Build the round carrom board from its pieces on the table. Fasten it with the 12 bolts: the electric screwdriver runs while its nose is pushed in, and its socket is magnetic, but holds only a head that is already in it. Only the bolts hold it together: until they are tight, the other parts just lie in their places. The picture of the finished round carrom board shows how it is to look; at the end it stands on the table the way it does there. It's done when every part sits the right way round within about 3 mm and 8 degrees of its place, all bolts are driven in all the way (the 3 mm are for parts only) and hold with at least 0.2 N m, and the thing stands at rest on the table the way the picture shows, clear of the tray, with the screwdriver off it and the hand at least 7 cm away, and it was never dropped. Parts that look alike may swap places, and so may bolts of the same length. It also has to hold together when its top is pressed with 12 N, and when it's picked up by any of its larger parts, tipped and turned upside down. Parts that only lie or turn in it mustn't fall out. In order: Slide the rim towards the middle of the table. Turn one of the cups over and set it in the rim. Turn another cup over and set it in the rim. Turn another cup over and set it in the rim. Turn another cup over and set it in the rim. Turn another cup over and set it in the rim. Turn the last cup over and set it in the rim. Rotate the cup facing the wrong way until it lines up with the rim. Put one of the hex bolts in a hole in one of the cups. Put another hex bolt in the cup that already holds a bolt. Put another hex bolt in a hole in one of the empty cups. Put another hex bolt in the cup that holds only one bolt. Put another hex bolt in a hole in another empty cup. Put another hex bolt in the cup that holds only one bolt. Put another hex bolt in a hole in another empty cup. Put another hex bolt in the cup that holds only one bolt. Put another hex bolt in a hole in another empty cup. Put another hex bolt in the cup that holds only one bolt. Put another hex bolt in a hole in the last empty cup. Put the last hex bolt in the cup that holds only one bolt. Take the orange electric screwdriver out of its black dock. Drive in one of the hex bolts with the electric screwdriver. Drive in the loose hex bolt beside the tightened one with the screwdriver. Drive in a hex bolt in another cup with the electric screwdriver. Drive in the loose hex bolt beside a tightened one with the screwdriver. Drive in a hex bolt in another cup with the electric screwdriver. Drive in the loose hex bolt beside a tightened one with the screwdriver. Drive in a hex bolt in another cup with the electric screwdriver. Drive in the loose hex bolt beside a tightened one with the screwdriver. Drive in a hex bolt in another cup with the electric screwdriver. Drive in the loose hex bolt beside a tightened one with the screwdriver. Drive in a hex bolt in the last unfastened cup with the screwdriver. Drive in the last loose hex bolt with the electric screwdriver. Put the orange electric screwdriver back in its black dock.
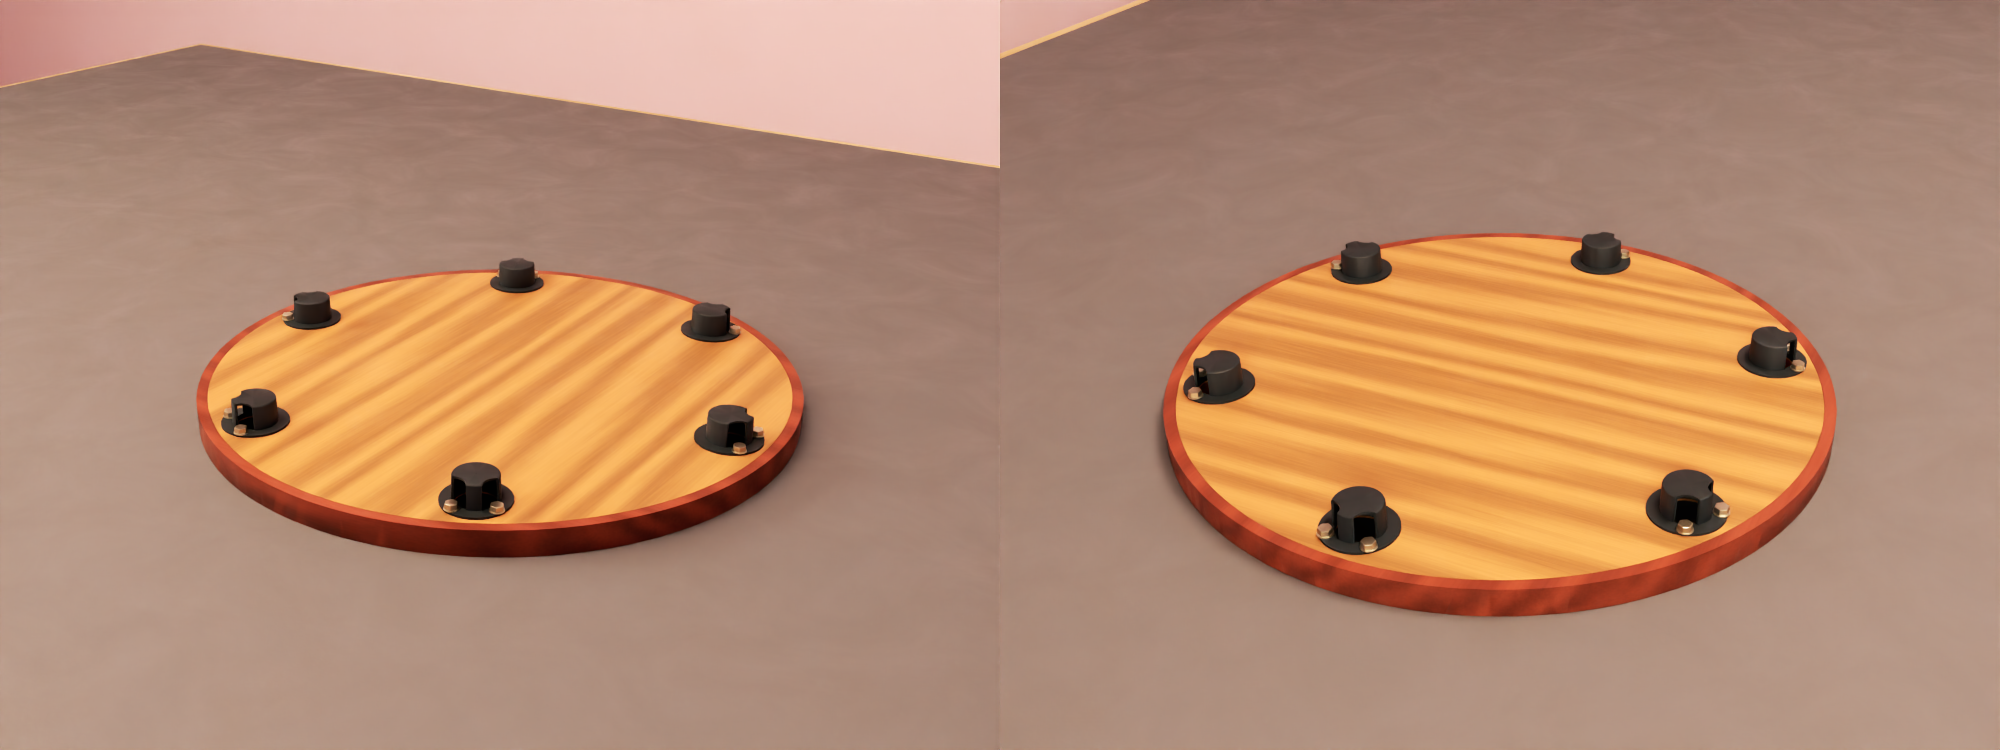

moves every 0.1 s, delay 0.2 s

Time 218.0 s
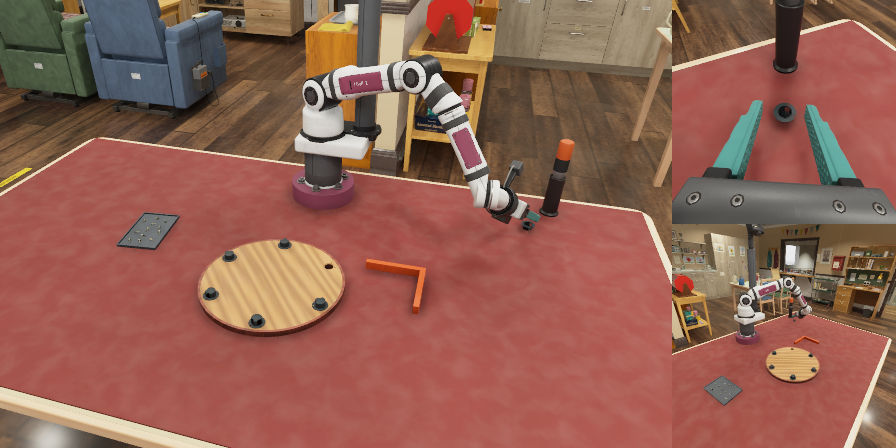C533 R621672524562552558568502426048

R501505500
hold
hold
hold
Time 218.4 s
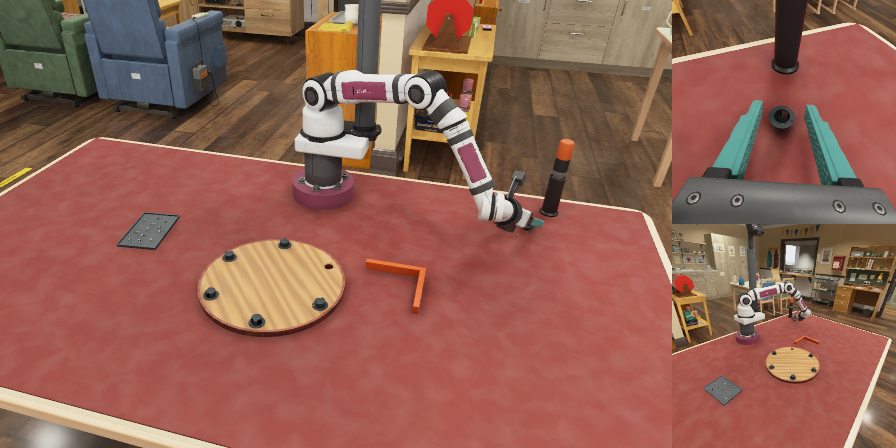C533 R624677526563550560569500428048

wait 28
R500501501
R501505501
R501508501
R500509500
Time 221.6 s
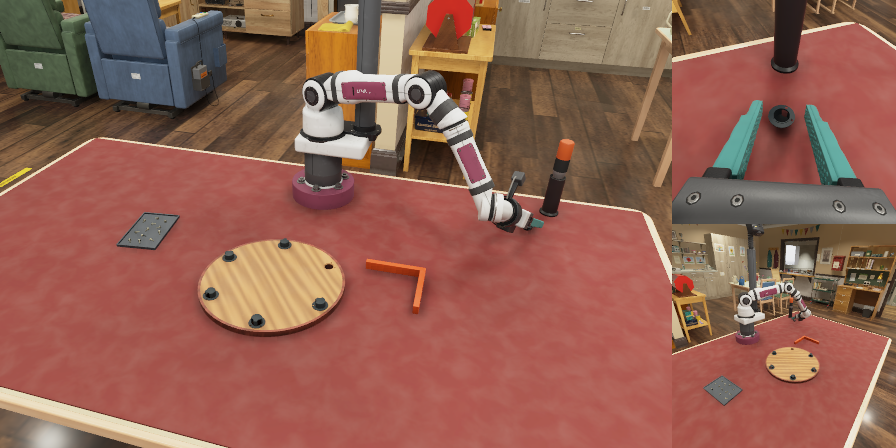C533 R624678526563550560569500428048

R499508500
R500506500
R500504501
R500503501
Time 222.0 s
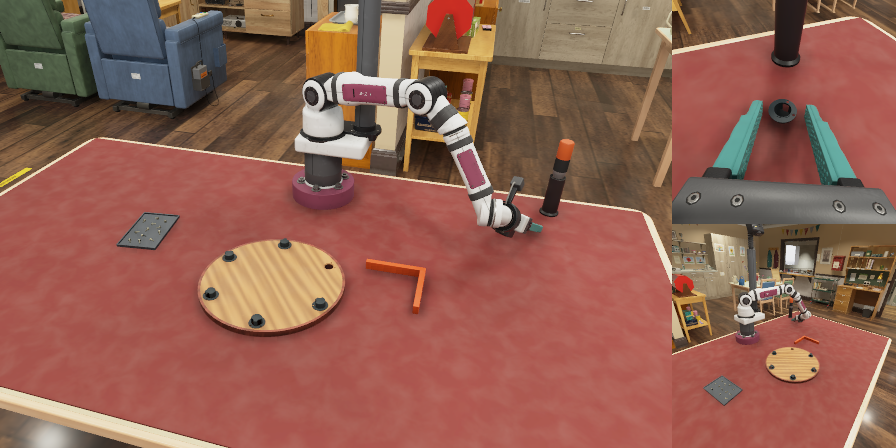C533 R624681526563549560569500428048

R500502500
hold
hold
R500500500499500500497
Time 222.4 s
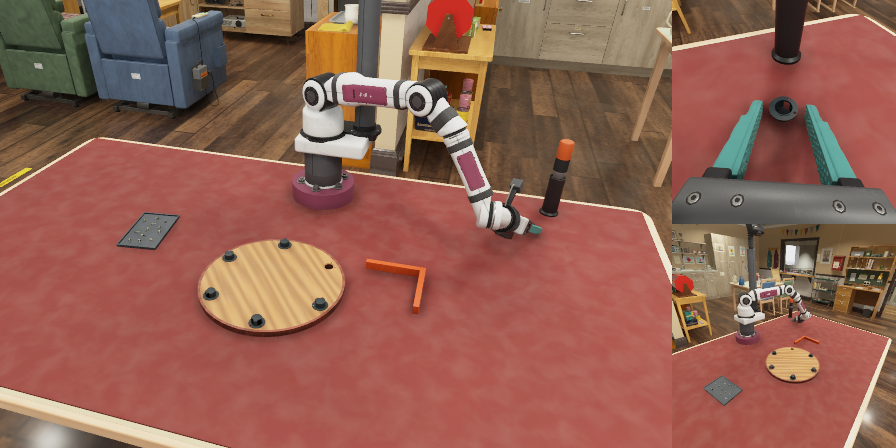C533 R624682526563550560569500428048

R500500500500500500508
R500500500500500500497
hold
hold
R500500500500500500497
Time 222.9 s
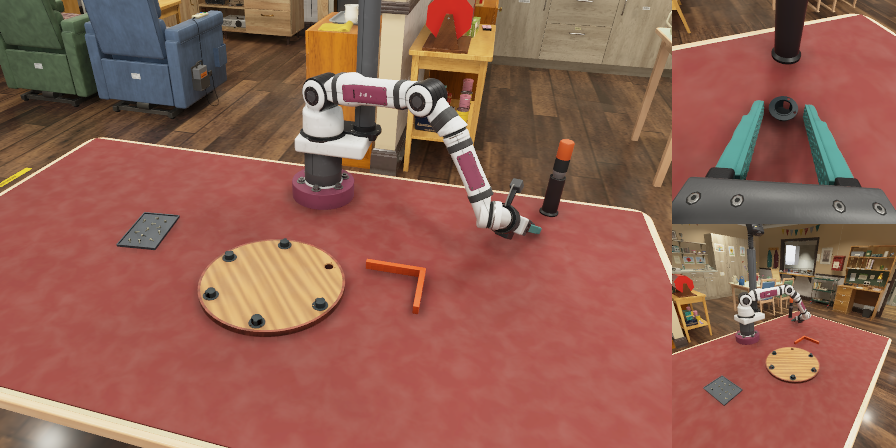C533 R624682526563550560569500427042

hold
R500500500500500500497
hold
R500500500500500500497
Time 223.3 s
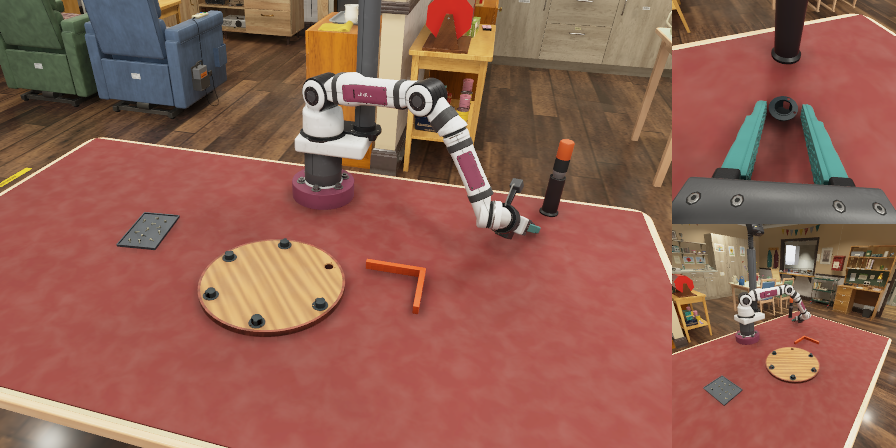C533 R624682526563550560569500427036

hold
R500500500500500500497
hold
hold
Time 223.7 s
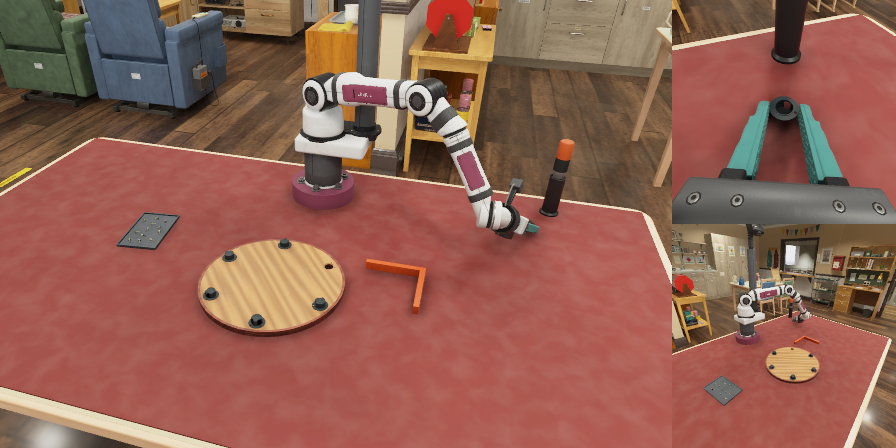C533 R624682526563550560569500428032

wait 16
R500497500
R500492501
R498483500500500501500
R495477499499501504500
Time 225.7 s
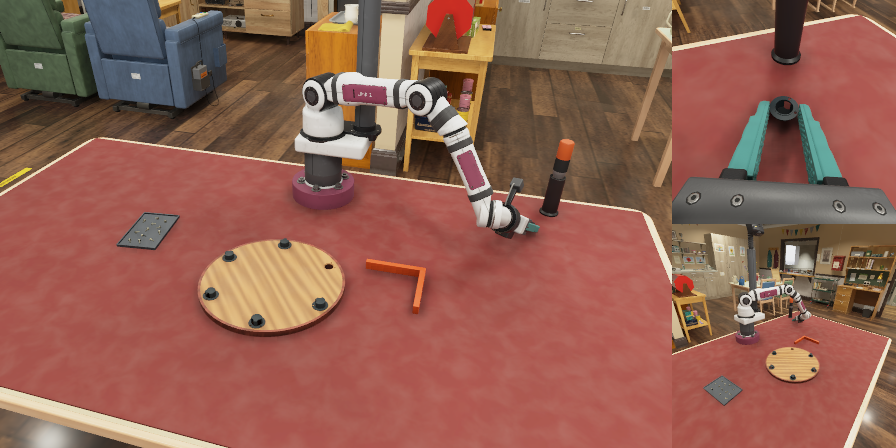C533 R624681526563550559569499427032

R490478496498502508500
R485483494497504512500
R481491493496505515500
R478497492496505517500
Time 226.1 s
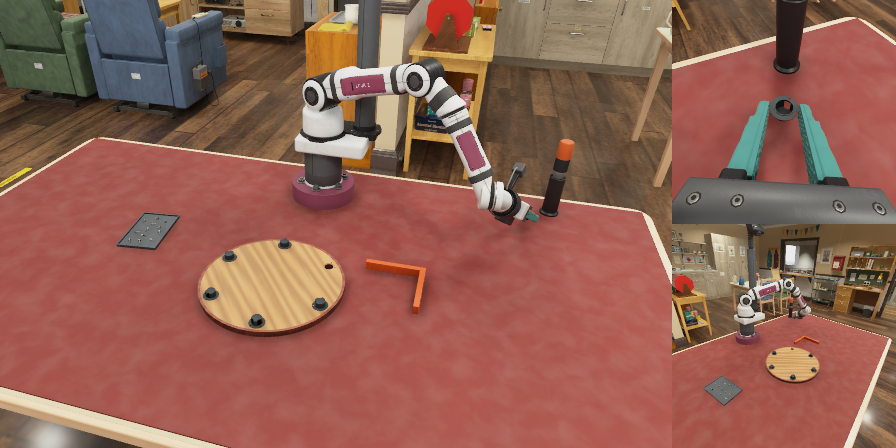C533 R620672525560557556566504425032

R477500492495505518500
R476500492495506519500
R476500493495506519500
R476501493495506519500
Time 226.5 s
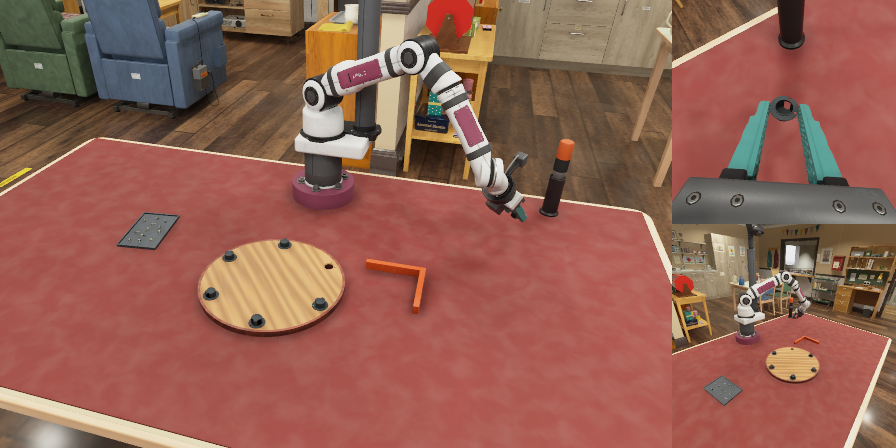C533 R611671522548574547557515419032

R476501493495506519500
R476501493495506519500
R476501493495506519500
R476501492495506519500
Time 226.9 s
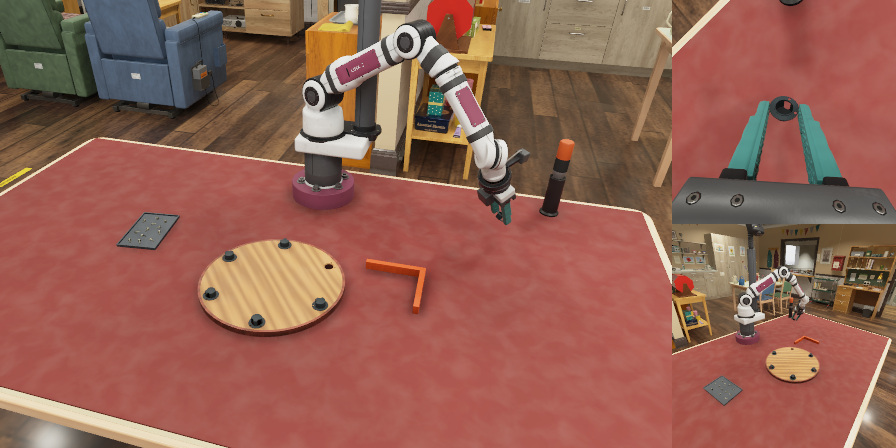C533 R601671519531587539544523413032

R476501492495506519500
R476501493495506519500
R477501493495506519500
R477500493495506519500
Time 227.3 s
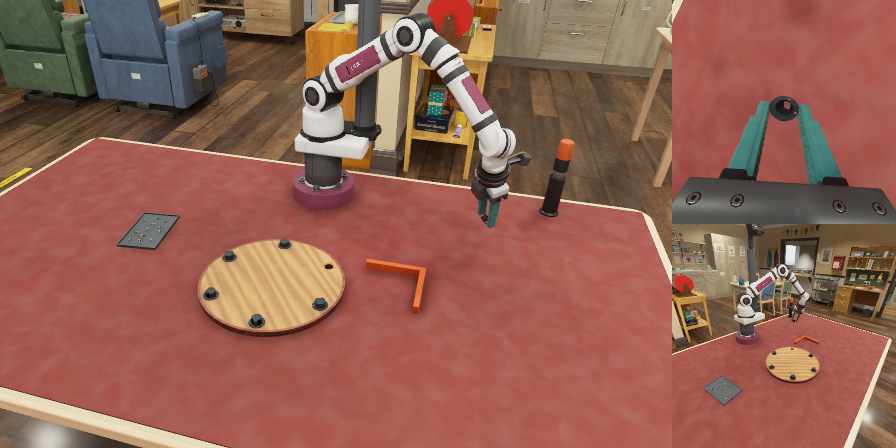C533 R591671516510594531530527408032

R476500493495506519500
R476500493495505519500
R476501493495506519500
R477501492494506519500
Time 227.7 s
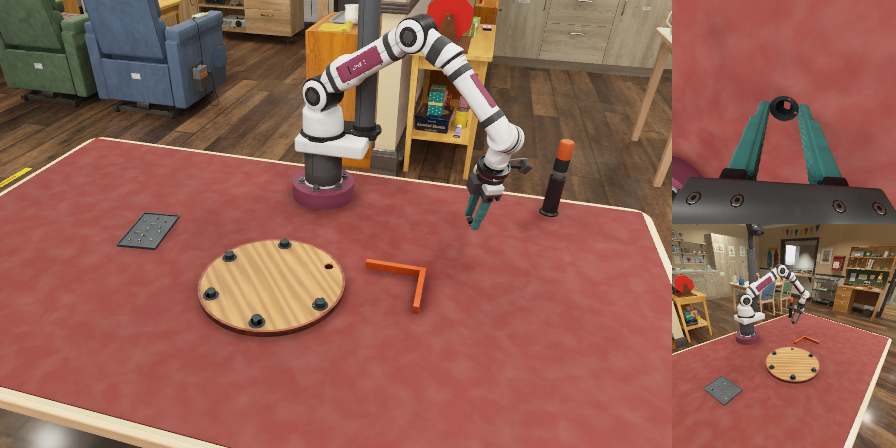C533 R581671514488596525515527405032

R477500492494506519500
R476500493495506519500
R476501493495506519500
R477501493495506519500
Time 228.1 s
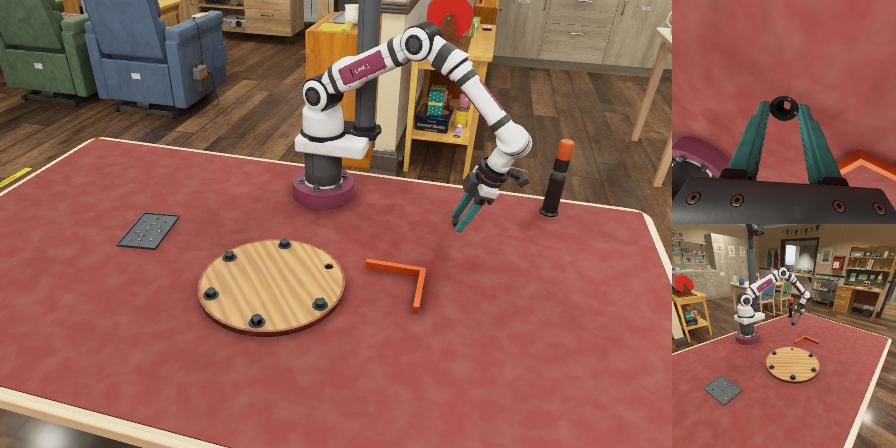C533 R571671511465591521499522403032

R477500493495506519500
R477499492495506519500
R477499492495506519500
R477501492495506518500
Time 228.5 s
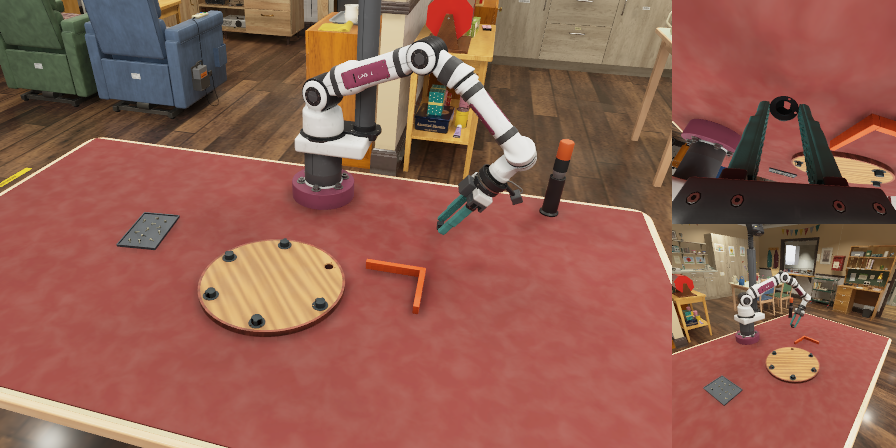C533 R561670508444580520486514402032

R479503493495505517500
R481506494495504516500
R485513495497503513500
R489518496498502508500
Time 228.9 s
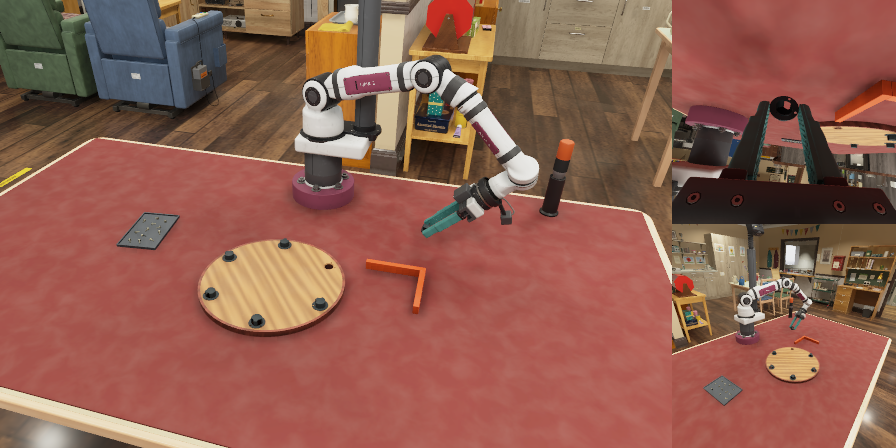C533 R553671505427566520476503403032

R494517498499501504500
R498513499
R501509499
R503506499
